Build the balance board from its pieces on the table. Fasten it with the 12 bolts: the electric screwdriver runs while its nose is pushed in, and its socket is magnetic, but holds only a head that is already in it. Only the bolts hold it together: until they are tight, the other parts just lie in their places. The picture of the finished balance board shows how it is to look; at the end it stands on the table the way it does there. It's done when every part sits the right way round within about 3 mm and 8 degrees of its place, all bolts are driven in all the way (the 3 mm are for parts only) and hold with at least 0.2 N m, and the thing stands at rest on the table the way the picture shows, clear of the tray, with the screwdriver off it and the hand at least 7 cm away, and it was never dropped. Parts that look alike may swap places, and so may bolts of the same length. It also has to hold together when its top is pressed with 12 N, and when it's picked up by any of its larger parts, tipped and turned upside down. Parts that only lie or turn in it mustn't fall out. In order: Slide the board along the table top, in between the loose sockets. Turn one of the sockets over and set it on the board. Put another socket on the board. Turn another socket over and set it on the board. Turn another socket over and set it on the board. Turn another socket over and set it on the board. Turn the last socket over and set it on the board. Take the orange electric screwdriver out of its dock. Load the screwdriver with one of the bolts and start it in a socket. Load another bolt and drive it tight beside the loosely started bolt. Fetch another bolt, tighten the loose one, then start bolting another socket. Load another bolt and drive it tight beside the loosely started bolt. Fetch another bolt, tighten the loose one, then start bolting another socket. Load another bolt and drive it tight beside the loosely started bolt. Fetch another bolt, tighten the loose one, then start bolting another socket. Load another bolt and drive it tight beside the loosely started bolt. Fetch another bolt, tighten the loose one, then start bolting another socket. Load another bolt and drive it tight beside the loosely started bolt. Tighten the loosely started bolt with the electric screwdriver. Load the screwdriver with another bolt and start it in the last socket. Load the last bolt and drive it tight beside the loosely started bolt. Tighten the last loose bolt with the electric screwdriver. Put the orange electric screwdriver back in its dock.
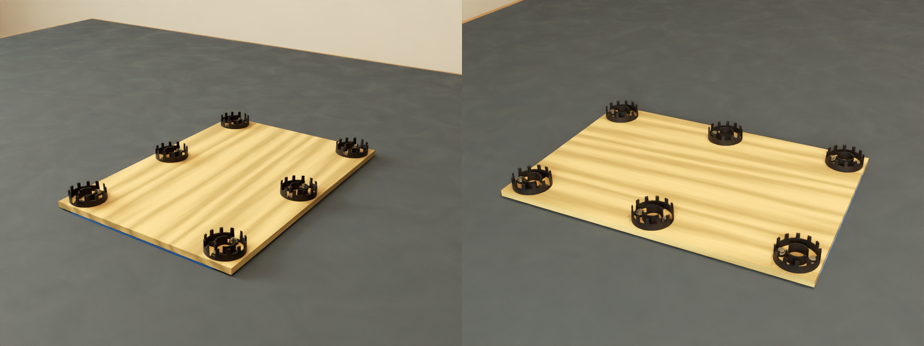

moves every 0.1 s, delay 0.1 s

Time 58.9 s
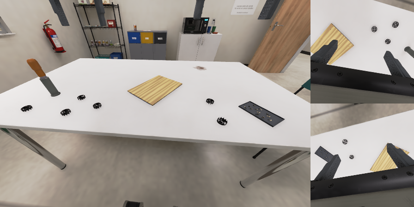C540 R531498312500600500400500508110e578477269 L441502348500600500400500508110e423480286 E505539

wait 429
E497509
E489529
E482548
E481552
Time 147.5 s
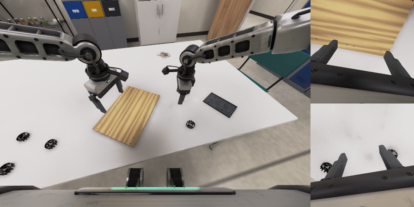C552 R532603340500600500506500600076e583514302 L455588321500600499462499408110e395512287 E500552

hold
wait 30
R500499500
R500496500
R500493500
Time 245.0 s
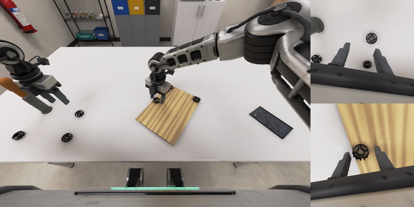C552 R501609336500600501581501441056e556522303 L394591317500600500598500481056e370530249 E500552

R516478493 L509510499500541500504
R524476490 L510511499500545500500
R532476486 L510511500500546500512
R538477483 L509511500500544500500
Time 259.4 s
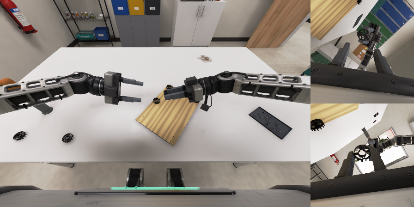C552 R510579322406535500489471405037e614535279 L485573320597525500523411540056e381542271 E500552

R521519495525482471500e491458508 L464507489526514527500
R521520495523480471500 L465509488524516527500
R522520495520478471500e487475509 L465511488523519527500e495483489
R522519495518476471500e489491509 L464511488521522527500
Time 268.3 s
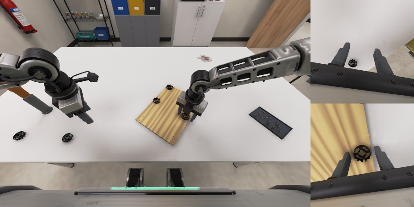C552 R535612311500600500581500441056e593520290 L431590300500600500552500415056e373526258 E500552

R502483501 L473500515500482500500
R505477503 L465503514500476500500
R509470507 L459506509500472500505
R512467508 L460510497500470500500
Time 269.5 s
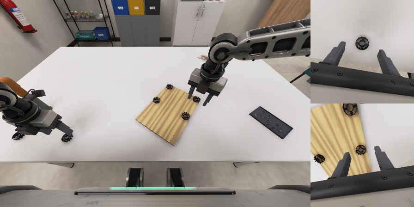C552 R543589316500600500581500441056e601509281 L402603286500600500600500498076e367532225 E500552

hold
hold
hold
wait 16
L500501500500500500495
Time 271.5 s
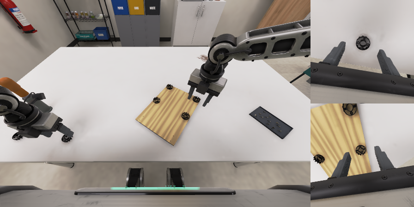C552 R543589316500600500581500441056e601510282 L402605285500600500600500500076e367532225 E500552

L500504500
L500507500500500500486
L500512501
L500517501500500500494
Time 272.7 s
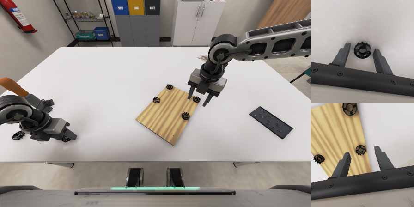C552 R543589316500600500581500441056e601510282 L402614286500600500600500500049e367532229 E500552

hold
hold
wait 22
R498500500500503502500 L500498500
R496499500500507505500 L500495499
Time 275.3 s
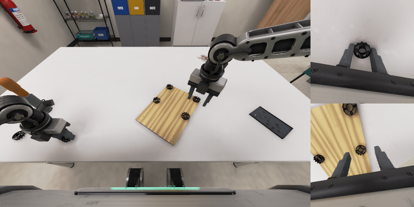C552 R542589316499600500580500440056e601510281 L402614286500600500600500500037e367532229 E500552

R493497500499512510500 L502490500500499499500
R489495501498518515500 L505485501500498498500
R486493501495525520500 L509482502499496495500
R483491501492529523500 L513481504499494491500e500503495
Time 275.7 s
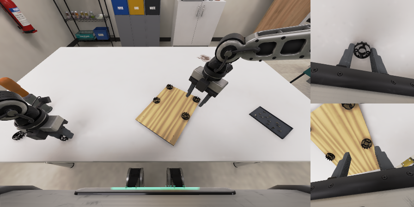C552 R539588316482598500564511424056e605512278 L404609286503600500600497502037e367532227 E500552

R482490501489530525500e517514484 L518482506499492487500
R482490501487529526500 L523484508498490484500e500502500
R483490502484528525500 L525485509498489483500
R482491502480526525500 L525485508497489482500
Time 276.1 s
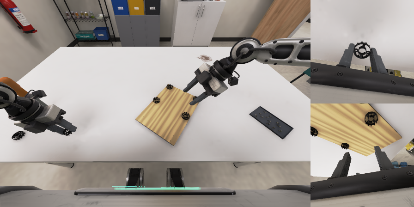C552 R530583317442582499513508401056e614521270 L414600289527596499595474518037e367532227 E500552

R481489502478524526500 L525484508496489482500
R482490501476522526500 L525484509495489482500
R483490502474519525500 L527484510494489482500
R484490502473517525503 L529485510494490482500
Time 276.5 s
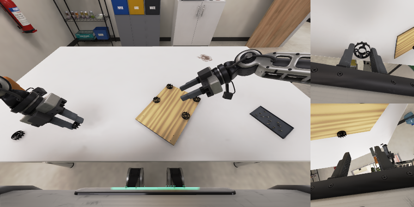C552 R523578318418557500484476404056e616527267 L424593292549587499582454534037e367532228 E500552

R484490501471514525500 L532485511493490482500
R484491501470511526503 L536484513493491482500e501495519
R483493501472508524500 L541483515492492482500
R483495501475505520500 L544484516491492482500
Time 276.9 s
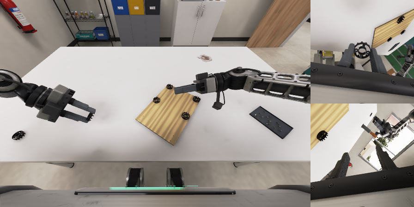C552 R516575319402521500485431429062e616537268 L439586298571570499561439551037e367531235 E500552

R483496501481502515500 L546483516491492482500e505497531
R484497501487501511500 L546481517491493482500
R488498500493501506500 L546483517491494482500e509500535
R492500500 L546487518490494481500
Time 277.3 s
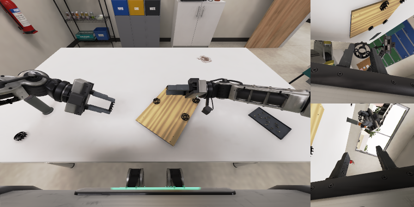C552 R510574324400500500500414449062e613545277 L461579309588548499537434566037e372530253 E500552

R495499500 L546489519489495481500
L547492518489496482500
L548494518490497483500e522521537
L548496517490498483500
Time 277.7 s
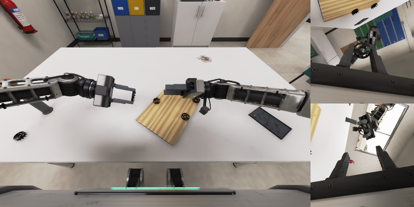C552 R508573324400500500500413450062e612546278 L482574317598522499514440579037e378535269 E500552

L542497515491498485500
L534498511493499488500
L524499506496499493500
L514500503498500496500
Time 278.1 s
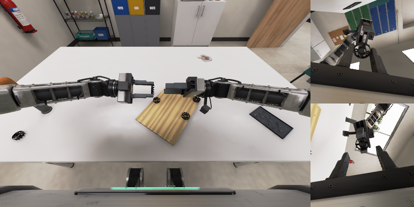C552 R507573319400500501500413450062e611547272 L498573319600502499502449586037e388547278 E500552

L506500501499500498500
L502500500
hold
hold
hold
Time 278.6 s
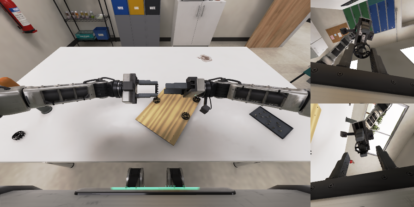C552 R507573319400500501500413450062e611547272 L500573319600500499501450587037e390549280 E500552

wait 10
R500500500500500500497
R497500500
R493500500499500500496
R489500500
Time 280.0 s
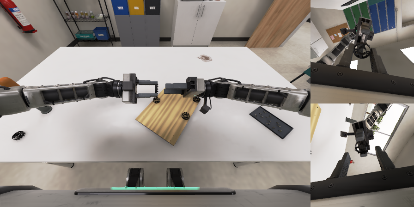C552 R507573319400500501499413450059e611547272 L500573319600500499501450587037e390549280 E500552

R486501500
R487500500
R489500500500500500497
R491500500500500500507
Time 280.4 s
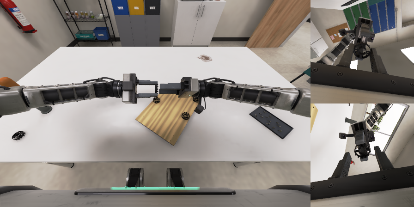C552 R501573319400500501500413451055e608548275 L500573319600500499501450587037e390549280 E500552

R494500501
R497500501
hold
hold
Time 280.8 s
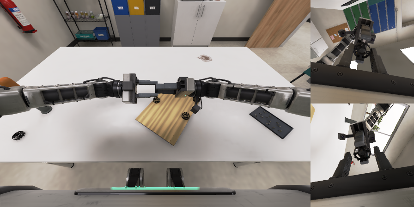C552 R499573319400500501500413451052e607549276 L500573319600500499501450587037e390549280 E500552

R500500500500500500475
hold
hold
hold
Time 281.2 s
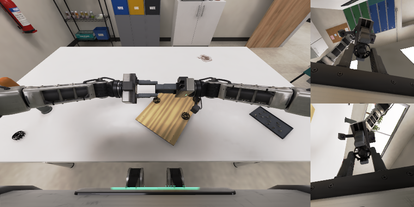C552 R499573319400500501500413451037e607549276 L500573319600500499501450587037e390549280 E500552

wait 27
L500500500500500500519
hold
hold
hold
R501500500 L499500500
R503500500 L495499499
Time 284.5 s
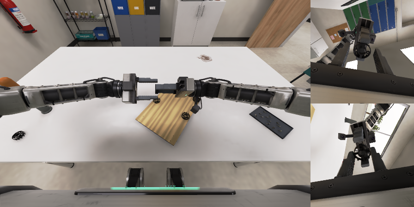C552 R499573319400500501500413451037e607549276 L500573319600500499501450587056e390549280 E500552

R504501499502500498500 L490499499
R502503498506500495500 L483500499500500502500
R499505497511499491500 L474500497501500504500
R495507496517498486500 L465500495502500506500
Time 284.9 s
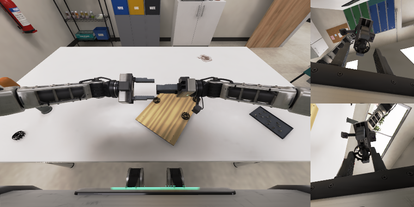C552 R500574319400505501495416445037e608546276 L494573319600502499502450587056e385546276 E500552

R491510495524496481500 L459500493502500509500
R487512494528492478500 L455500492502501513500
R485514493529489476500 L453500490502501514500
R485516493529487474500 L452500489502501515500
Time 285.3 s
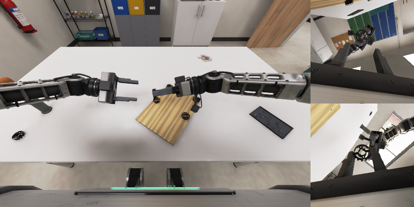C552 R495579317406534500481446418037e603532283 L476573316598518499510448585056e376536264 E500552

R486516494529485474500 L452501489503501516500
R487516494527482475500 L452503490503502516500e488485469
R489517494524479475500 L451505490502502516500
R490517496522476474500 L450507490502502516500
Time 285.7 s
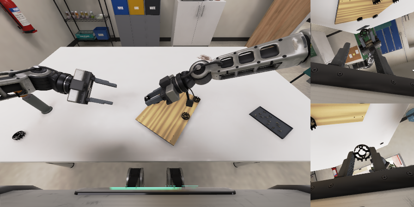C552 R489585314423564500489487401037e589513291 L457574311593537499521448583056e371531253 E500552

R490517496520475474500 L450509489502502516500
R491517495518473474500 L450510489503502516500
R492517494515471475500 L449510490503502516500
R491517494511470475500 L449510491502502516500e498505480
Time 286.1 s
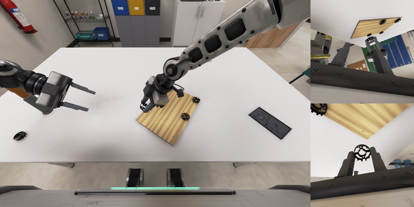C552 R486594316459591499536516408037e553492299 L433578310579561500537452580056e369529241 E500552

R492517495508471476500 L450510492502502516500
R494517495505474480500e466517502 L451509492502502516500
R496516496503479484500e480524508 L451508491501503516500
R497516497502486489500e488524508 L449510490501503517500
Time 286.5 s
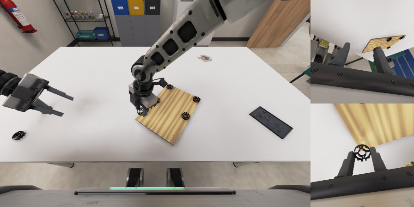C552 R482601310489599499571507430037e538496293 L413582303565576500548459577056e367531232 E500552

R497513499501492494500e493519506 L448511489501503517505
R499509499500496497500e499513505 L449512490502503516500e500505490
R501505500 L449513492502503516506
L450515492501503516500
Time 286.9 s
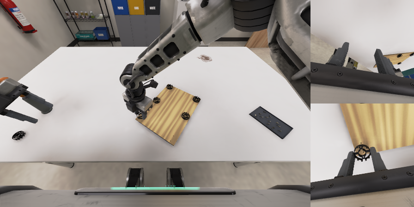C552 R481607309501600500581499442037e534505296 L387587298542591500561472574064e367532226 E500552

L450518491500503516505
L451519491501503516500
L453519490501503516505
L455518490500503515500
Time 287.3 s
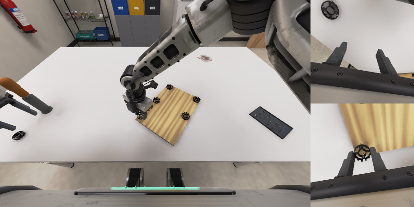C552 R481607309501600500581499441037e534505296 L365595294519598500569487571075e367532223 E500552

L461518492500502513500e500503498
L470516494500502510500
L480513496500501506500
L490510499500501503500
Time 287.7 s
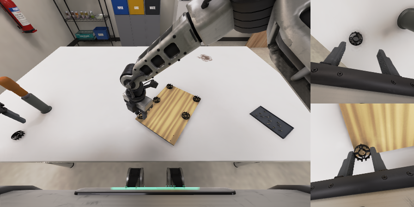C552 R481606309501600500581499441037e535505296 L350601291503600500573498569074e367532223 E500552

L497507500500501502505
hold
L500500500501499500497
L500500500
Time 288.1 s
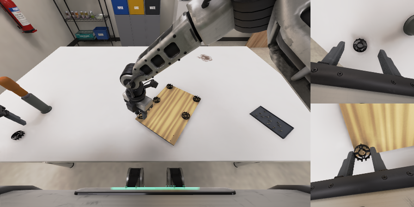C552 R481606309501600500581499441037e535505296 L348604290500600499573501568079e367532223 E500552

L500500500500500500500
hold
hold
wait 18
R500502500
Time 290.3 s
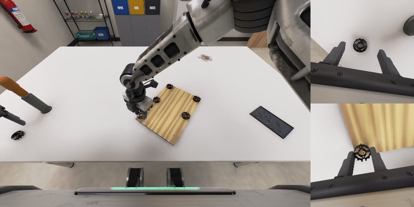C552 R481606309501600500581499441037e535505296 L348604290500600500573500568076e367532223 E500552

R499505500e501505503
R499507499e502509505
R500509500 Le500502500
R500509500e502509503
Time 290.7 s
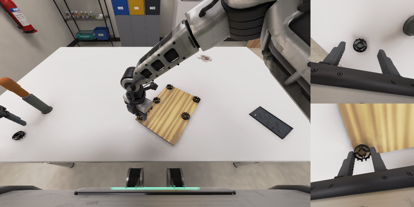C552 R481609309501600500581499441037e535508297 L348605291500600500573500568076e367532223 E500552

R500506500e503508504
R500503500e504507503 Le500502500
R500503500
Re503505502
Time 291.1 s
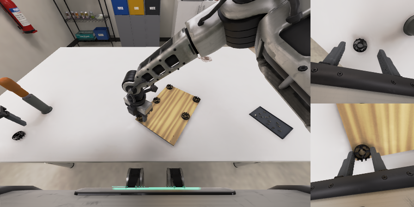C552 R481612309501600500581499441037e536512299 L348605290500600500573500568076e367533223 E500552

hold
hold
hold
hold
hold
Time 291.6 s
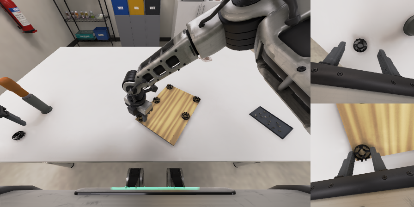C552 R481612309501600500581499441037e537513299 L348605290500600500573500568076e367533223 E500552

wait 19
R500500500501500500519
hold
hold
hold
